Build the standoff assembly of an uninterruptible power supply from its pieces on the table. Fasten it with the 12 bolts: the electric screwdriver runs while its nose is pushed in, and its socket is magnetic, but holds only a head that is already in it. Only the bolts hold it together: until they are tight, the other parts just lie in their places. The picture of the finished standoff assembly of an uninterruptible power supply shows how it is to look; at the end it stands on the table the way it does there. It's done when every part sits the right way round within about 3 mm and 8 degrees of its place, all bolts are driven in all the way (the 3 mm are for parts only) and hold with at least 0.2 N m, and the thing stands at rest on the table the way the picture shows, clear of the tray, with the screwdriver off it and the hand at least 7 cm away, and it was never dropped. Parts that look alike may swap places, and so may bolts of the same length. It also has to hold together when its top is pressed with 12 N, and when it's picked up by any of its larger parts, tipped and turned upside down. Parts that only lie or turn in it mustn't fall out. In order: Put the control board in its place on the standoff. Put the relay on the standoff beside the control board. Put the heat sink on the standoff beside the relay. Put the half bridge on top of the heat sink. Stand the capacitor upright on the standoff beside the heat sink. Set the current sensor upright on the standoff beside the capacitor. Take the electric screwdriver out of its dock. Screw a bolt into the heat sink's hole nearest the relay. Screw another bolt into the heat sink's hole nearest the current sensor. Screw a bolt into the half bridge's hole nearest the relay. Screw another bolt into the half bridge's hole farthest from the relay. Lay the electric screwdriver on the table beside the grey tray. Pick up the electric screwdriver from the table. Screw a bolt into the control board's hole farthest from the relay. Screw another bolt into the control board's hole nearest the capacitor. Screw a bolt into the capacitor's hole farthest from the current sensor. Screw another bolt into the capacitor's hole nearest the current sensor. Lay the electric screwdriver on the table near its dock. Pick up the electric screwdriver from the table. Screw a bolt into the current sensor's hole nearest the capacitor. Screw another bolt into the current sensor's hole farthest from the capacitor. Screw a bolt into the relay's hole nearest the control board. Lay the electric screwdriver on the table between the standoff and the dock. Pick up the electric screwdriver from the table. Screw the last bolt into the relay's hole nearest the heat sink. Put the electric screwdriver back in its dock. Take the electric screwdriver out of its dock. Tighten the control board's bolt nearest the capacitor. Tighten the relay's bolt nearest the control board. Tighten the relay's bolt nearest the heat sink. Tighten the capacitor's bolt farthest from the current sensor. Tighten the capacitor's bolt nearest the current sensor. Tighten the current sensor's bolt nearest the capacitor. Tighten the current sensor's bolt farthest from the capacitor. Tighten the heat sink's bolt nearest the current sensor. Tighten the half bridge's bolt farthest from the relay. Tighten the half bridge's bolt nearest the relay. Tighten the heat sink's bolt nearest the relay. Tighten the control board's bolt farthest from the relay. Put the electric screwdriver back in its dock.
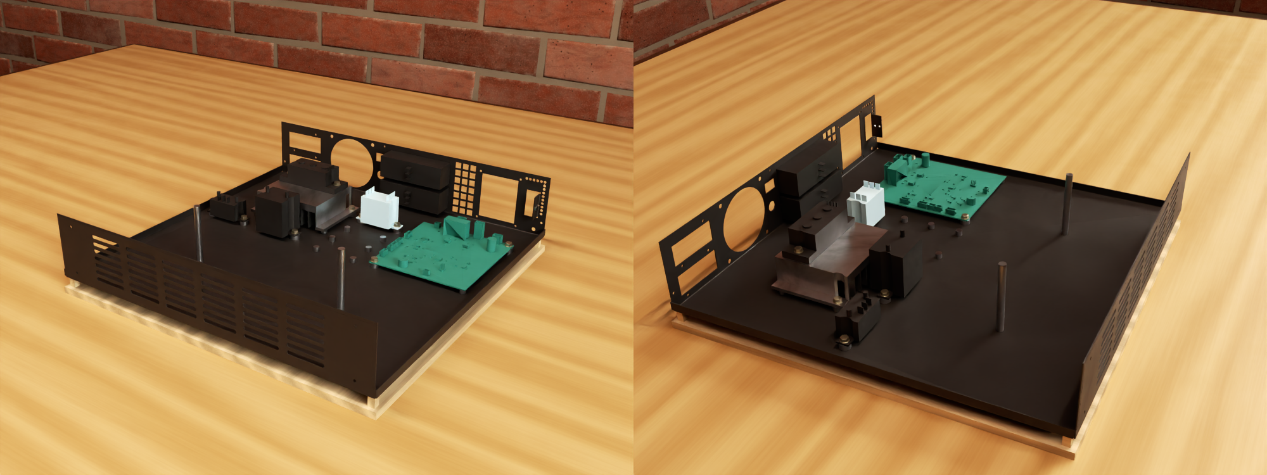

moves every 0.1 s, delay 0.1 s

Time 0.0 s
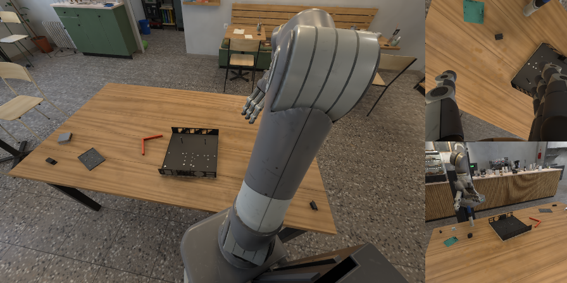C550 R560617397501600499408501460152t500408676i530590678m500590678r470590678e533530304 E475550

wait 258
E501500
E514502
E540507
E573512
E605517
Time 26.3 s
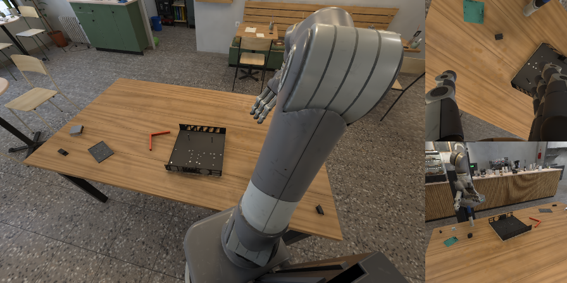C551 R582616388501600499404501474152t500408676i530590678m500590678r470590678e542529299 E483551

E629521
E641523
E640523
E626521
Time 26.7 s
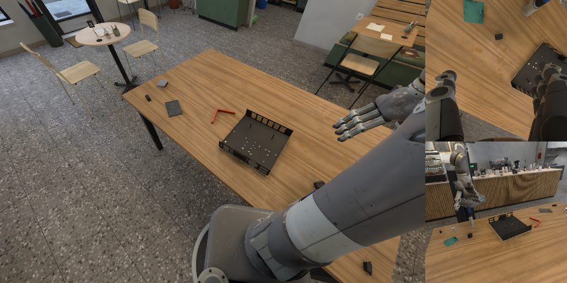C556 R646615330500600499403501524152t500408676i530590678m500590678r470590678e568528272 E512556

E601517
E567511
hold
hold
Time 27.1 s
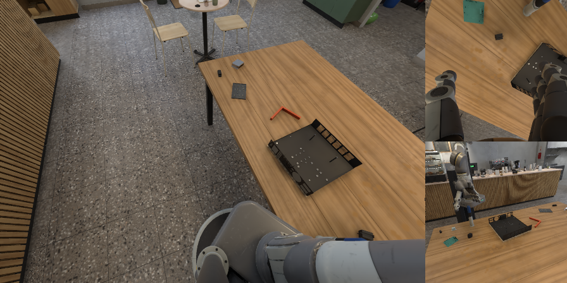C560 R671614263500600499421501561152t500408676i530590678m500590678r470590678e577527242 E536560

hold
hold
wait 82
E491500
E473502
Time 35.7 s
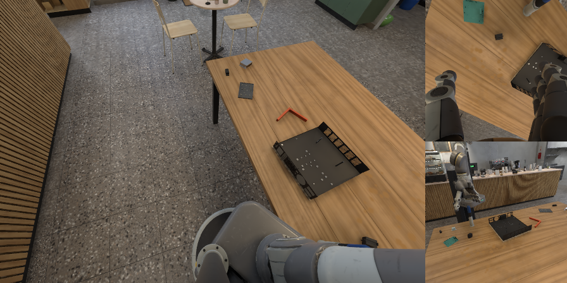C560 R672614258500600499423501564152t500408676i530590678m500590678r470590678e577527239 E538560

E448504
E422506
E396507
E373509
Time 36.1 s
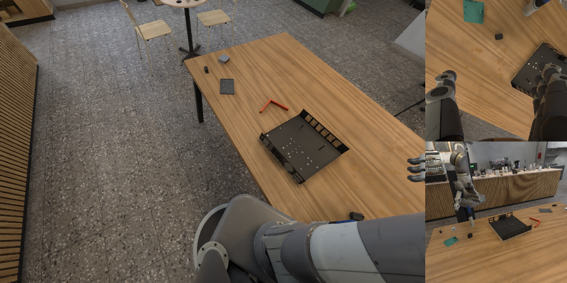C561 R665614289500600499412501548152t500408676i530590678m500590678r470590678e575527254 E527561

E354510
E339511
E331512
E328513
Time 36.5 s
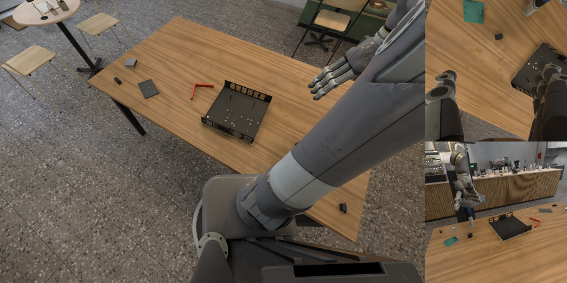C563 R606613374501600499401501490152t500408676i530590678m500590678r470590678e552526294 E493563

E330512
E338512
E351511
E370509
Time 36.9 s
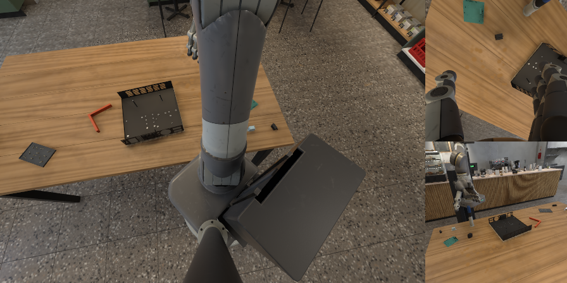C566 R485613411501600500434501425152t500408676i530590678m500590678r470590678e500526315 E450566

E392507
E418506
E447504
hold
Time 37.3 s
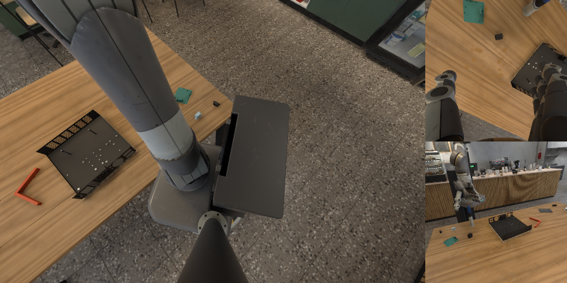C569 R397612378501600500482501402152t500408676i530590678m500590678r470590678e460525304 E419568

hold
hold
hold
hold
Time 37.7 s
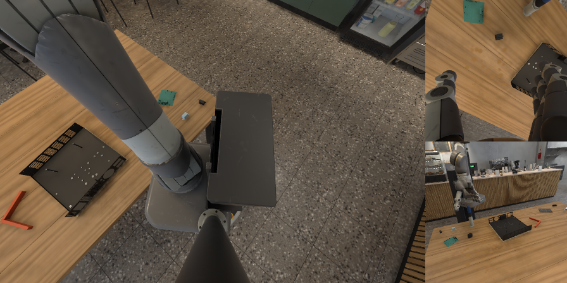C569 R389612372501600501489501401152t500408676i530590678m500590678r470590678e456525302 E415569

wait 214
E504499
E522497
E551492
E584487
E614482
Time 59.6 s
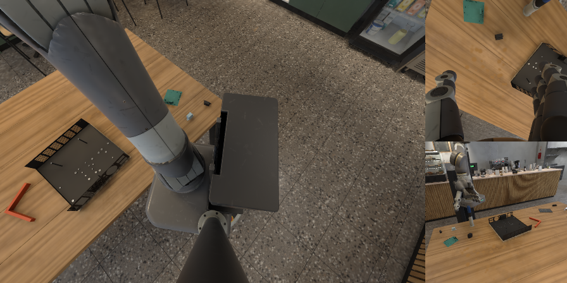C568 R406612384501600500476501403152t500408676i530590678m500590678r470590678e464525307 E422568

E636479
E647478
E646478
E634479
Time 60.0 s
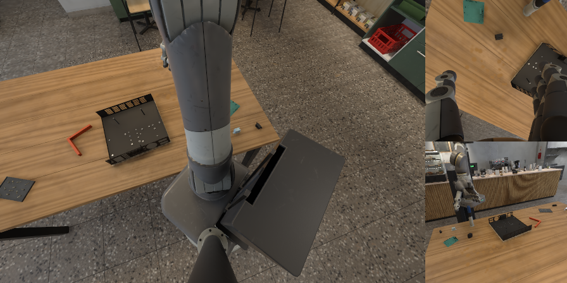C563 R488613410501600500432501426152t500408676i530590678m500590678r470590678e501526314 E451563

E611483
E580488
hold
hold
